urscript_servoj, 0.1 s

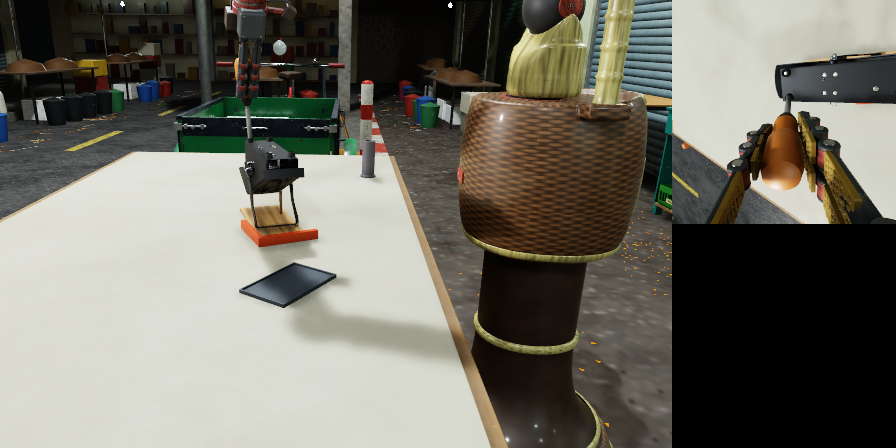R joints -16 29 17 84 -34 52 19, 693 59 310, 16 -42 -89, -29 84 -45, 35. Torso joints 306. Base. Camera 454 1289 400, 3 -95 -31, -100 -3 1
servoj([-0.2777, 0.5111, 0.2970, 1.4730, -0.5997, 0.9061, 0.3311])
rq_move(188)
set_torso([0.306])
set_base([0.000, 0.000, 0.0000])

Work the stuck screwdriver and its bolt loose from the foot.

servoj([-0.2942, 0.5299, 0.3208, 1.4805, -0.6546, 0.8992, 0.3871])
rq_move(220)
set_torso([0.305])
set_base([0.000, 0.000, 0.0003])
